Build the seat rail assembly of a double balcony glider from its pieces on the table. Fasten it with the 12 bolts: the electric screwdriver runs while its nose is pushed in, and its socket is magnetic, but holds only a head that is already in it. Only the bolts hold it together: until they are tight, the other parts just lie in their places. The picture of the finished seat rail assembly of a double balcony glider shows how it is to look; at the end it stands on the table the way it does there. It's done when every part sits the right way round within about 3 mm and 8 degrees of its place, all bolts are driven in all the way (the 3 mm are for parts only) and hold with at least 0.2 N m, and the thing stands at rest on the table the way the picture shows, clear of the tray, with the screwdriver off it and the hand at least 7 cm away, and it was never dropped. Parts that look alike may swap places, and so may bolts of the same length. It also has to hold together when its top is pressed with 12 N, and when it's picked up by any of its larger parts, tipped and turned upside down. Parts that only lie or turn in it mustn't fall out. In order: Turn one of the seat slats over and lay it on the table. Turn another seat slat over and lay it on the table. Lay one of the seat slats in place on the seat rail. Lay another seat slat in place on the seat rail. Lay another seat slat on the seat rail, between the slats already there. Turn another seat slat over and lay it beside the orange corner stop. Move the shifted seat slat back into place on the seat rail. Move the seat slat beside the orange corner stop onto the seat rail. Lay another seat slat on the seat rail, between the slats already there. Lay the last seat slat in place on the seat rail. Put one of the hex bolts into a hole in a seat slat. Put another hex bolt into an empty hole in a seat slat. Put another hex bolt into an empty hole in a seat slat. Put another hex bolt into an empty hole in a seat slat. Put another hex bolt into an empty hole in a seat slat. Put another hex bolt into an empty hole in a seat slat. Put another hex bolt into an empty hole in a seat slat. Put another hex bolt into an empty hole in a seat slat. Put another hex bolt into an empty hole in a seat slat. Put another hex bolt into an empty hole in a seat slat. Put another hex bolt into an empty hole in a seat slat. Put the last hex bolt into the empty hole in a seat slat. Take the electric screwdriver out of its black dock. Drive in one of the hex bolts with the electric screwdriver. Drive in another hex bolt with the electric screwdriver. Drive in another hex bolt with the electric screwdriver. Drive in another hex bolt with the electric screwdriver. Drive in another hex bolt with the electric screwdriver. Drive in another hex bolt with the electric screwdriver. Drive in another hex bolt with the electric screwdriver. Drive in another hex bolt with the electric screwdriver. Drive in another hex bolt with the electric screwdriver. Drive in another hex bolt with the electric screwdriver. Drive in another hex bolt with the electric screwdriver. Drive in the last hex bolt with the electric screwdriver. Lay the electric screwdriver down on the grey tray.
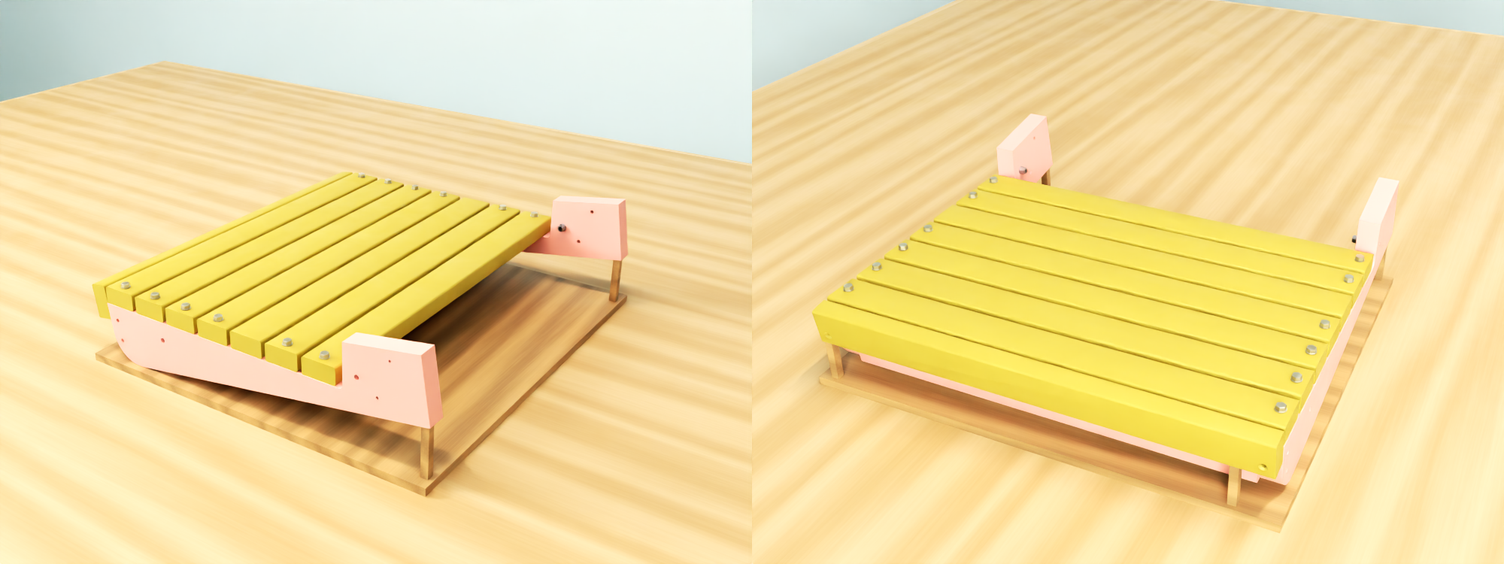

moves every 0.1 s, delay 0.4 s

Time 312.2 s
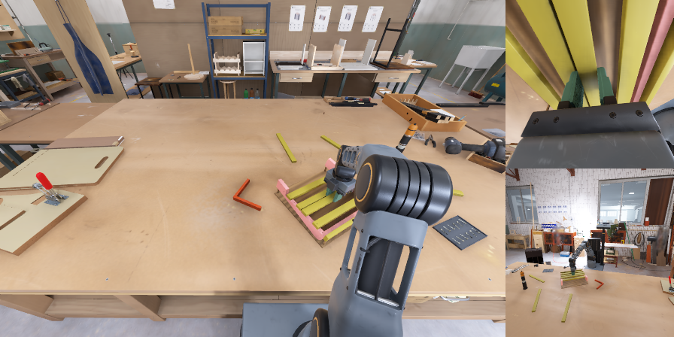C540 R584642372500600500549500413026e560554300

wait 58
R500500500500500500515
R500500500500500500510
hold
hold
hold
R500498500
R500495500500500500524
R500491502501503500500
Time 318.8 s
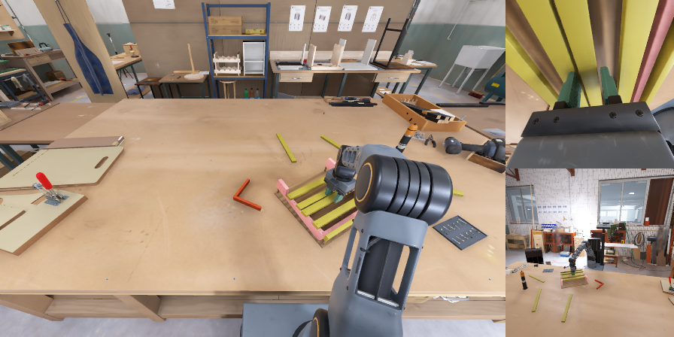C540 R584642372500600500549500413037e560554300

R499488505501506501500
R497487508502512501500
R496489511503519502500
R496492513504524503500
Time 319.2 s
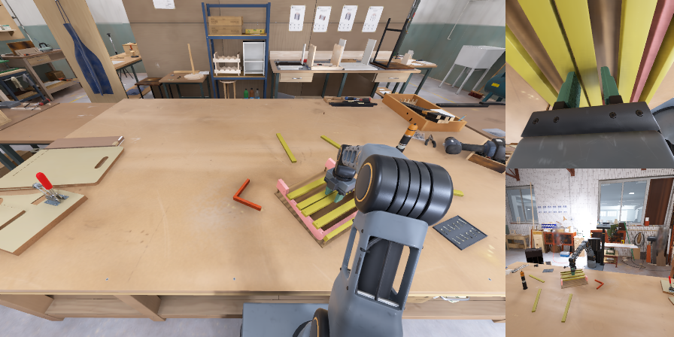C540 R584640372500600500548500413036e559554299

R496496514505527504500
R495497515505529504500
R495498515505530505500
R496498515505530506500
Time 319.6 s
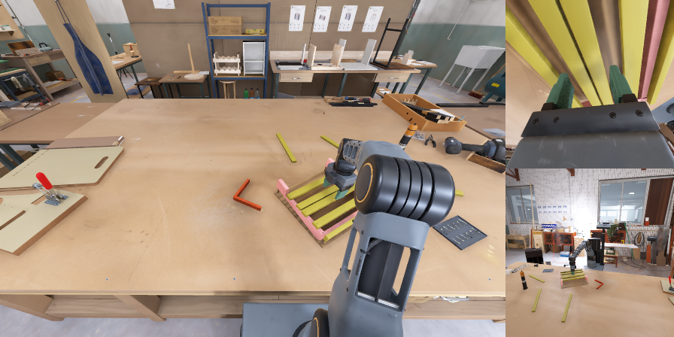C540 R583635376498600504528504404060e559554299

R496498515504529506500
R495498515504529507500
R495499515504529508500
R496499515504529508500
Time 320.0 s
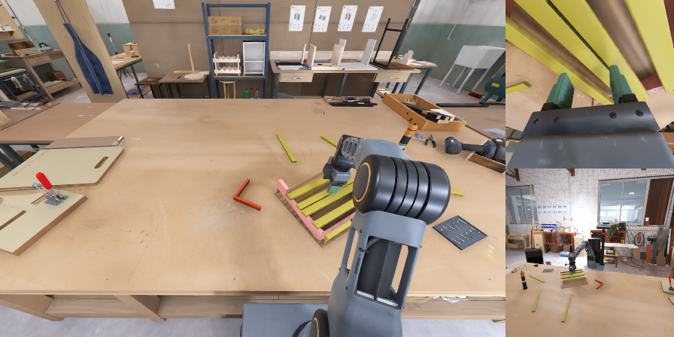C540 R581634383495599513483512402060e559555301

R495500515503529508500
R495499515503529509500
R496500515503528510500
R496500516503528511500
